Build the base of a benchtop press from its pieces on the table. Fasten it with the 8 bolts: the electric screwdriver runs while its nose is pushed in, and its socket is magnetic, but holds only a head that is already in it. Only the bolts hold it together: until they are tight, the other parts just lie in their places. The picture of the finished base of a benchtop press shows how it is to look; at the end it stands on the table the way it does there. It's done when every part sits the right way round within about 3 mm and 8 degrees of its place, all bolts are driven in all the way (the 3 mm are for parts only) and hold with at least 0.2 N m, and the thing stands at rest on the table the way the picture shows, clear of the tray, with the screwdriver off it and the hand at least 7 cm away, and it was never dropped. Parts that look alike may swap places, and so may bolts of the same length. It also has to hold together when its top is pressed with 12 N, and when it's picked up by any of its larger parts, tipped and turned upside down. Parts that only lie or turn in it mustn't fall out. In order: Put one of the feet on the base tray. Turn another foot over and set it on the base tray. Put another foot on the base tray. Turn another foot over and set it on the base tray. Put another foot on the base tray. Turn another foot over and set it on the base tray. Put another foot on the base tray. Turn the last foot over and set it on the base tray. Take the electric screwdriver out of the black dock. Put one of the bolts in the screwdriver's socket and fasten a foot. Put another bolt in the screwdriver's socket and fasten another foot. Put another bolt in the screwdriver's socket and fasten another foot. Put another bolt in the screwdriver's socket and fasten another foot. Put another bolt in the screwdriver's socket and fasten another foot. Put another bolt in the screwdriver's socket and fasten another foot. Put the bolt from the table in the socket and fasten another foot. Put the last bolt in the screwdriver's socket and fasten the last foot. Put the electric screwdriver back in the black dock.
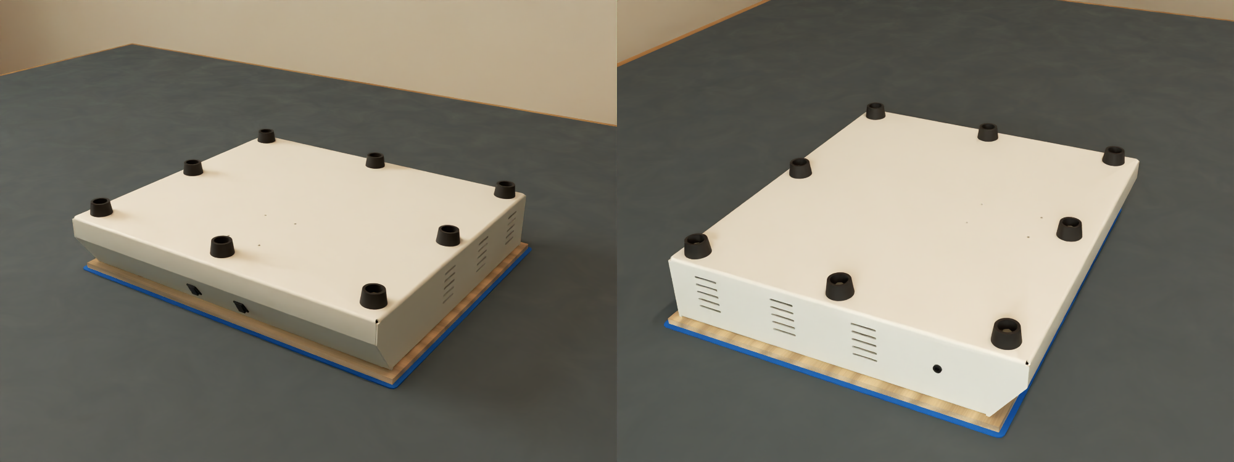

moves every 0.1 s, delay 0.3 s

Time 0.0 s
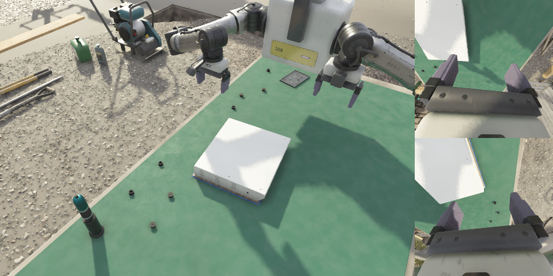C544 R505651468500600500418499557094e470639534 L596632423499600501582501443094e669621420

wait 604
B500499503
B500496510
B500492520
B500488529
B500485538
B499482546
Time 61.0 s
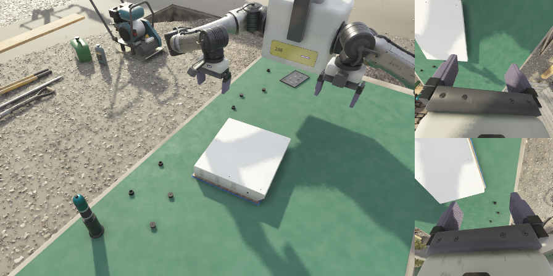C544 R506651467500600500417499556094e470639532 L598632424499600500583501445094e670621421

B498478554
B497475560
B495472566
B493470571
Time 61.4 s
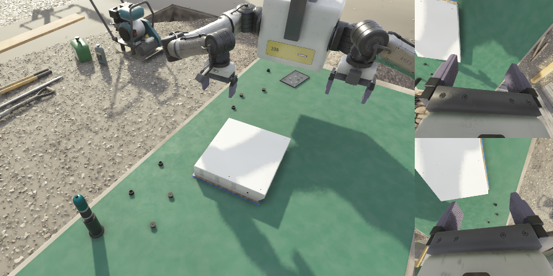C544 R512651459499600500411499545094e468639521 L608631428499600500590501456094e679621433

B491468575
B489468578
B487467580
B485468580
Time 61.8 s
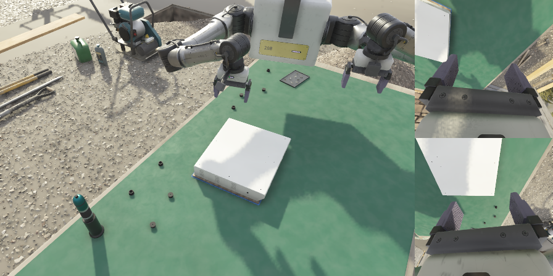C544 R524651450499600500403499525094e468639502 L624632440499600500597501475094e693621458

B483469580
B481471578
B480474575
B481476571
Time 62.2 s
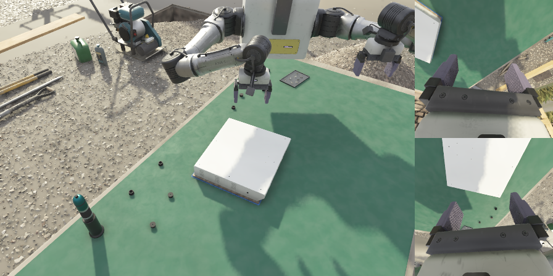C544 R541651447499600500400499501094e474639483 L641632461499600500600501500094e702621495

B481479567
B481483562
B483485555
B486488547
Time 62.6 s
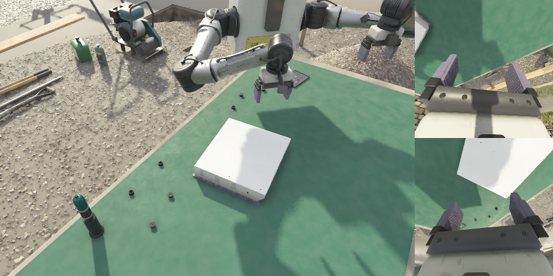C544 R559651451499600500402499478094e485639470 L653632487499600500597501522094e705621534

B488491539
B490493530
B493496522
B496498513
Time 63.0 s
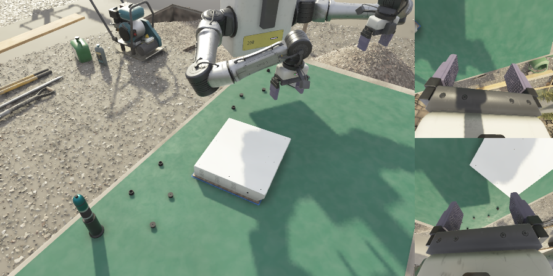C544 R572651457499600500407499463094e497639463 L659632508499600500593501538094e703621564

hold
hold
hold
hold
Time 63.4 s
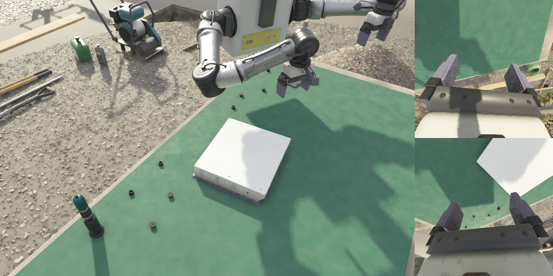C544 R577651460499600500409499458094e503639462 L661632516499600500590501543094e701621577

hold
hold
hold
hold
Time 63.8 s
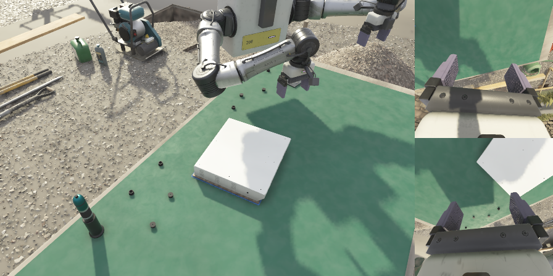C544 R577651460500600500409499458094e503639462 L661632515499600500590501543094e701621577

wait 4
R500504500 L500504500
R500510500e500510500 L500510500e500510500
R500517500e500518500 L500517500e500518500
R500522500e501524500 L500522500e500524499
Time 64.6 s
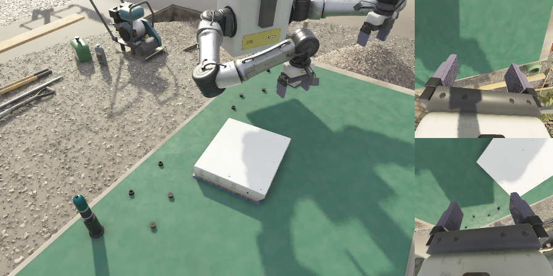C544 R577651459499600500409499458094e503639462 L661632515499600500590501543094e701621577

R500526500e500527500 L500526500e500527500
R500531500e500531500 L500530500e500531500
R500533500e500533499 L500533500e500533500
R500532501e500533499 L500533500e499533500
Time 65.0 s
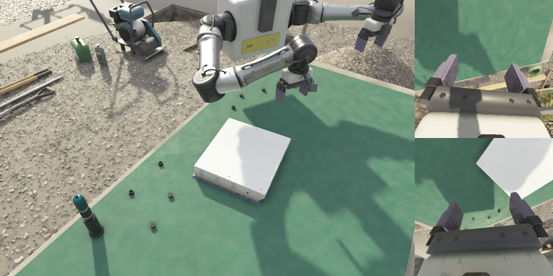C544 R577658459500600500409499458094e503646462 L661639515499600500590501543094e701628577

R500531501e500532498 L500531500e499532501
R500528500e500528498 L500528500e499528501
R500524500e500524497 L500524500e499524501
R500519500e500519497 L500518500e498519501
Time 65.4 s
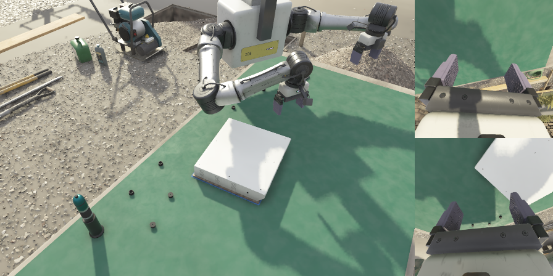C544 R577672459499600500409499458094e503660462 L661653515499600500590501543094e701643577

R500511500 L500511500
R500504499
hold
hold
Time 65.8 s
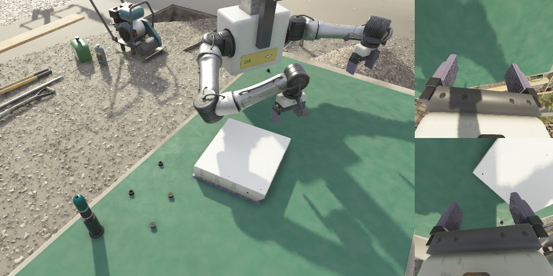C544 R577683460499600500409499458094e503671462 L661663515499600500590501543094e701653577

hold
hold
L500501500
hold
hold
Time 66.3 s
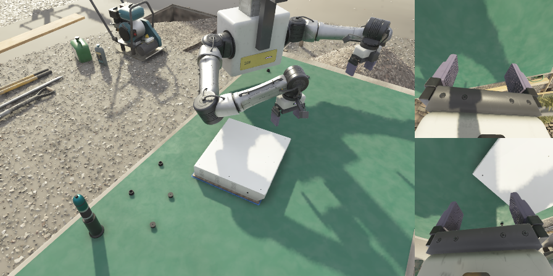C544 R577684459499600500409499458094e502671462 L661664515499600500590501543094e701654577

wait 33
R498501500500500500476
R490502498500501500500e487494500
R481503496500502500460e474487501
R469504493500504500460e462480503
R460505491500505500460e452476506
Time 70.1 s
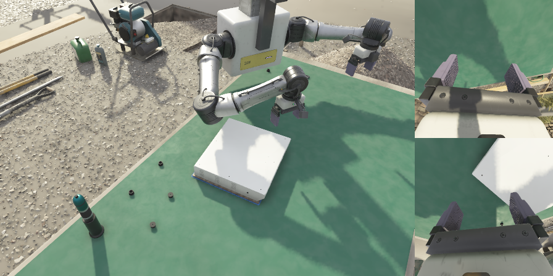C544 R576684459500600500409500458094e502671462 L661665515499600500590501543094e701654577

R453506489500505500460e448477511
R449505489500505500460
R449505489500506500466
R449508489501506500500
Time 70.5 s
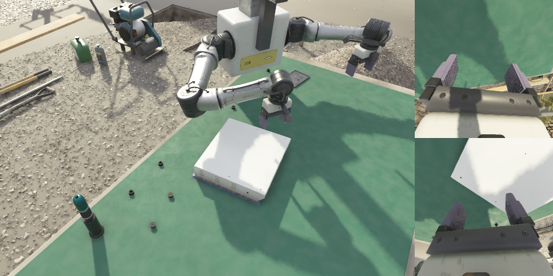C544 R562687456499600499407499463075e486664463 L661665515499600500590501543094e701654577

R448505489500506500500
R447506489500506500500
R448506489500506500500
R449506489500506501500
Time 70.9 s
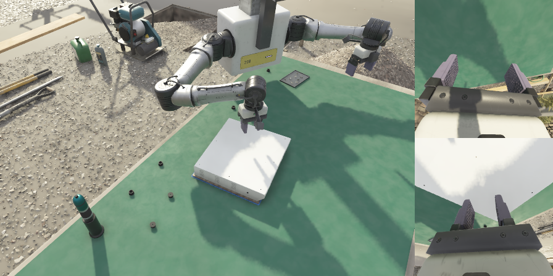C544 R539689450500600500404500472039e465661471 L661665515499600500590501543094e701653577

R449505489500506501500
R449505488500506500500
R449505489500506500500
R449506490500505500500
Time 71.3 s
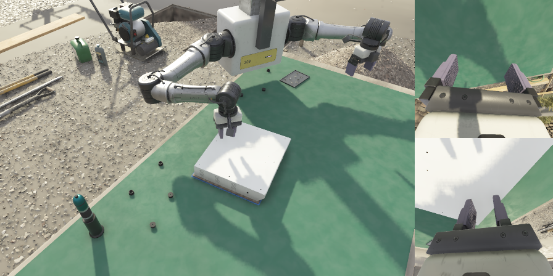C544 R516692445499600500402499480036e447662482 L661665515499600500590501543094e701653577

R449507490500505500500
R450507489500506501500
R450508489500506501500
R450511489500506500500
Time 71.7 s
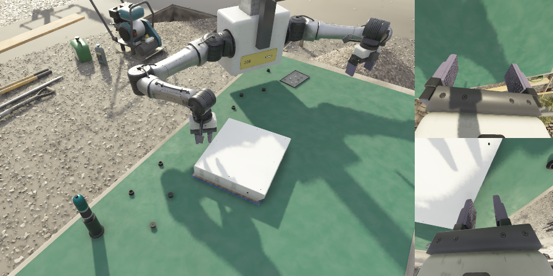C544 R494694440500600500401500489036e435660493 L661665515499600500590501543094e701653577

R451515489500506500500
R453519490499505500500
R462522492499504500500
R471522493500503501500
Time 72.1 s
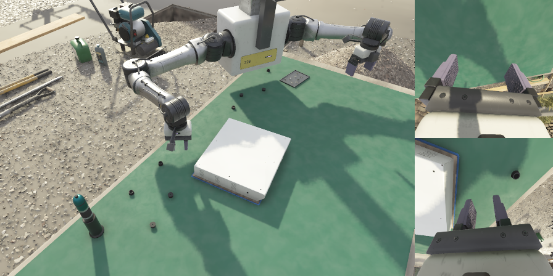C544 R472699435500600501400500498036e428658502 L661665515499600500590501543094e701653577

R482519495500502501500
R490514497
R495507499500501500500
hold
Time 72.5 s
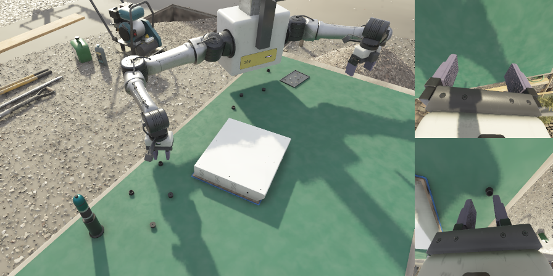C544 R456708431500600501400500504036e425658506 L661665515499600500590501543094e701653577

hold
hold
hold
hold
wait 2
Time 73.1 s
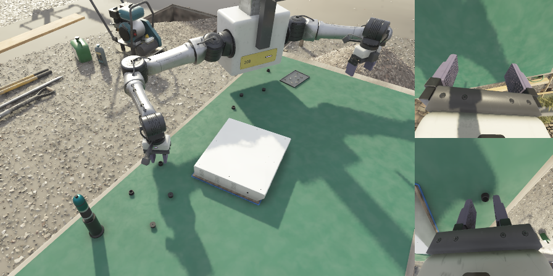C544 R454710430500600500400500505036e425658507 L661665515499600500590501543094e701653577

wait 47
R500501500
R499506500
R498512500
R499515500
R499516500
R499513500
R500509500
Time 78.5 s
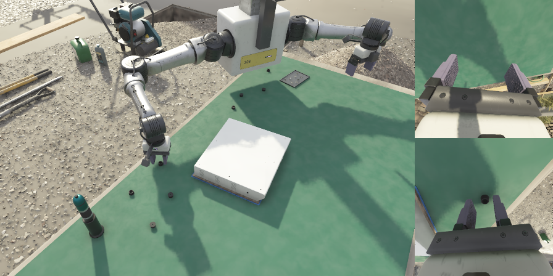C544 R454713430500600501400500505036e425659506 L661665515499600500590501543094e701653577

R500504500
hold
R500500500499500500464
hold
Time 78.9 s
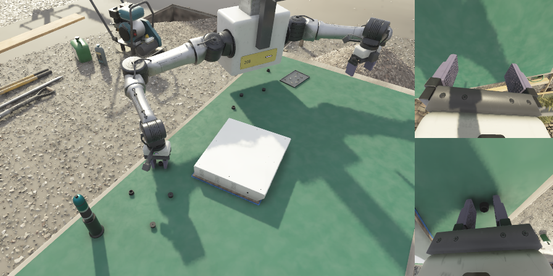C544 R454719430500600501400500505036e425659506 L661665515499600500590501543094e701653577

hold
hold
hold
hold
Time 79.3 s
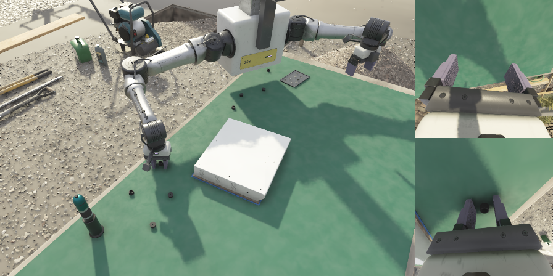C544 R454719430500600500400500505036e425659506 L661665515499600500590501543094e701653577

hold
R500495500
R500487500
R503479498500498500500
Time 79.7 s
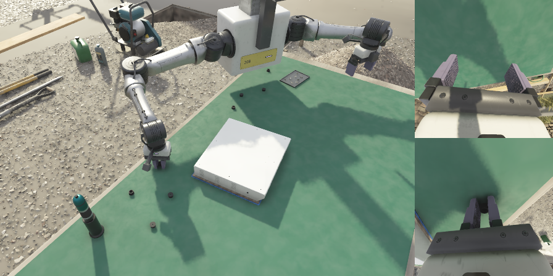C544 R454719430500600500400500505018e425659506 L661665515499600500590501543094e701653577

R509473495501496500500
R517468492501492500500
R524465489500489500500
R529470487500487500500
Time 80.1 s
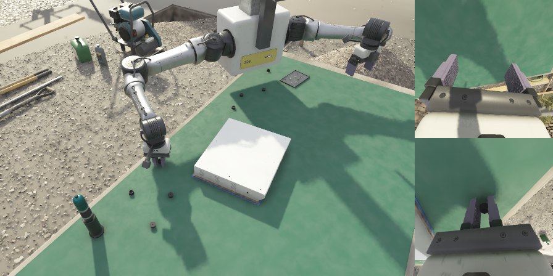C544 R454714430500600500400500503018e425659506 L661665515499600500590501543094e701653577

R533480486500484500500
R536490486500483500500
R538497487500483500500
R538500489500484500500
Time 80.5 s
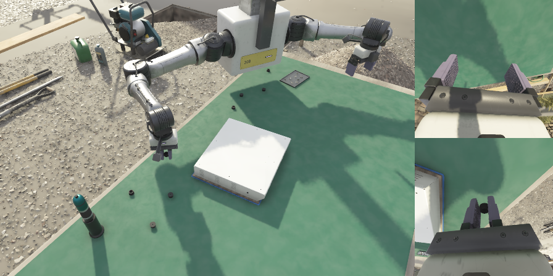C544 R464700426500600500401500488018e429660500 L661665515499600500590501543094e701653577

R536501490500484500500
R533501491499485500500e517501483
R528501493499488500500
R522501495500491500500
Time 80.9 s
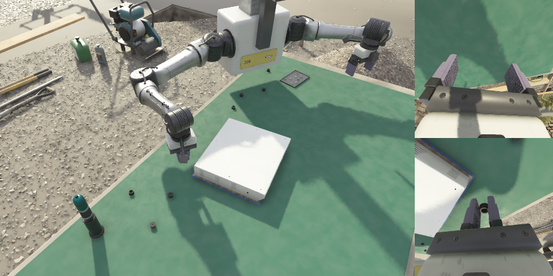C544 R480697421500600500407500463018e438663490 L661665515499600500590501543094e701653577

R516502497500493500500
R509501499500495500500
R504500500
hold
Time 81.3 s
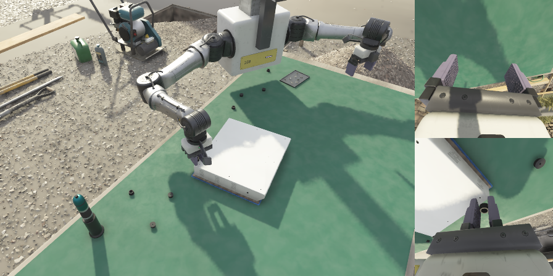C544 R493698418499600500416499446018e445664483 L661665515499600500590501543094e701653577

hold
hold
hold
hold
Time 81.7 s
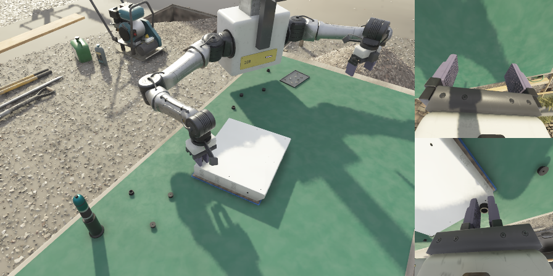C544 R495698418499600500418499443018e447664482 L661665515499600500590501543094e701653577

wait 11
R499503500
R498509501
R497513502
R498513502
R499510501
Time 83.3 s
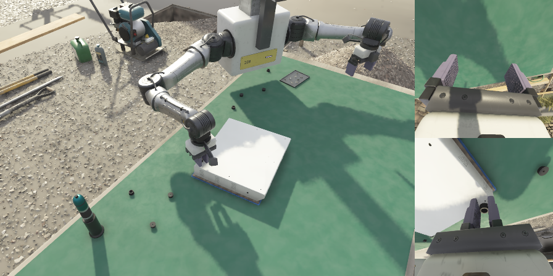C544 R495699418500600500418499443018e447664482 L661665515499600500590501543094e701654577

R499507500
R500505500
hold
hold
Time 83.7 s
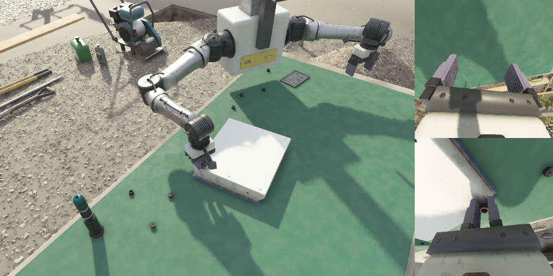C544 R494704418499600500418499443018e446666483 L661665515499600500590501543094e701654577

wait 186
R500502500500500500514
R500502500500500500512
hold
hold
hold
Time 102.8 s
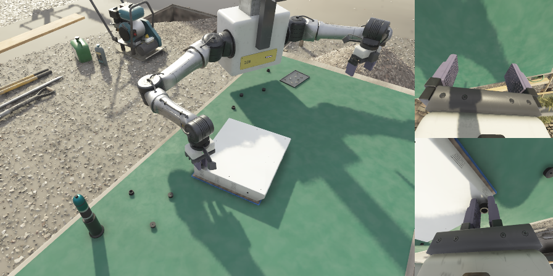C544 R494704418500600500418500443018e446666483 L661665515499600500590501543094e701654577

R500500500
R500496500
R500488500
R497482497500501500503
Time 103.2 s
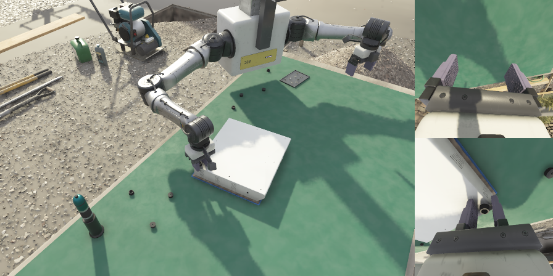C544 R494705418500600500418500443030e446666483 L661665515499600500590501543094e701654577

R490482491500502500500
R481491483500503500506
R473506475500504500500
R468517470500505500500
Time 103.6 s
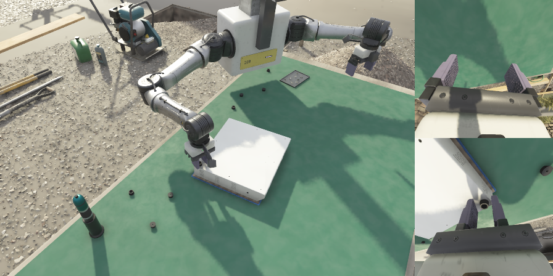C544 R494700418500600500418499443030e446665483 L661665515499600500590501543094e701653577

R466520468500505500500
R468519470500505500500
R472517473499505500500
R478513479499504501500
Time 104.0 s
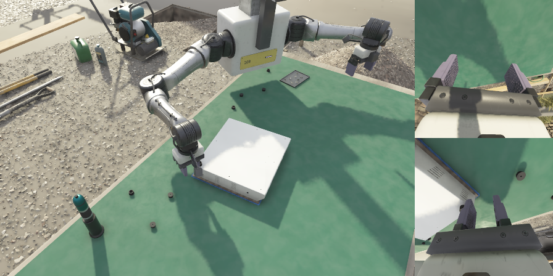C544 R483701407500600500415500448036e449665481 L661665515499600500590501543094e701653577

R484509485
R490506490
R495503496500501500500
hold
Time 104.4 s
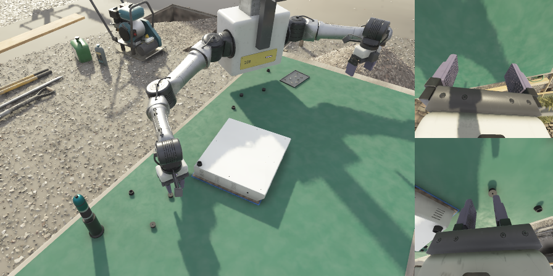C544 R471708396500600500411500454036e456667476 L661665515499600500590501543094e701653577

R500500500
hold
hold
hold
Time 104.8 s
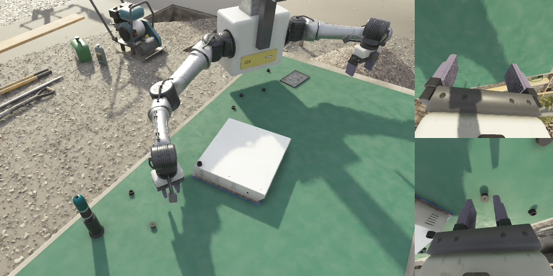C544 R468710393500600500411500455036e459667474 L661665515499600500590501543094e701653577

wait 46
R500502500
R499506500
R499511500
R500515500
R500516501e499503501
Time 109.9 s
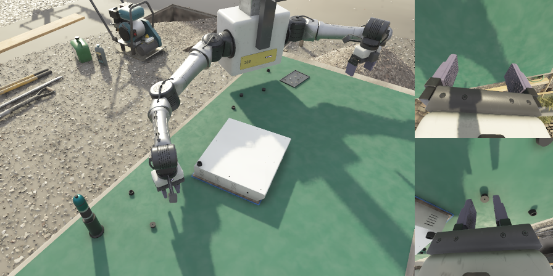C544 R468711393500600500411500455036e459667474 L661665515499600500590501543094e701654577

R500512501
R499507500
hold
hold
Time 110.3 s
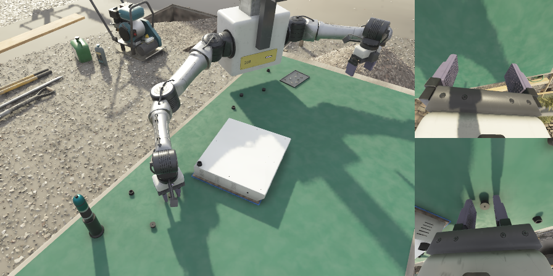C544 R468717393500600500411500455036e459669474 L661665515499600500590501543094e701654577

R500500500500500500464
hold
hold
hold
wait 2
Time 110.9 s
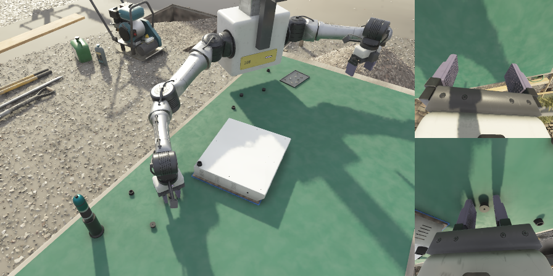C544 R468718393500600500411500455036e459669474 L661665515499600500590501543094e701654577

hold
hold
hold
R500496500 L499500500500502501500
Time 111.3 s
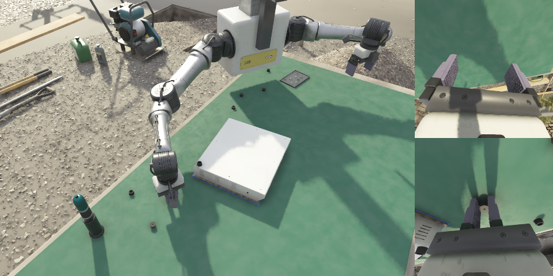C544 R468718393500600500411500455018e459669474 L661665515499600500590501543094e701654577

R501490501 L498499499501506501494e500494501
R502484501 L496499498501509502500e500490501
R503481502500500499500 L495498497501512503489e500489501
R507478505501500497500 L494498496501515504500e499487501
R512476510502500496500 L494499496502517505484e499485500
R517474514503500494500 L494498497502518505500e498483500
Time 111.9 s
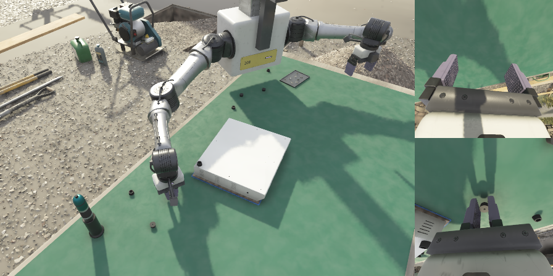C544 R469714394500600500411500455018e458668475 L660664515498600501593502536094e701652577

R522476516504500492500 L493498496501518505494e498482500
R526482519505500491500 L493499496502517505500e497485498
R528483522505500490500 L493497496502517505495e496486496
R529487523506500489500 L494499497502518504500
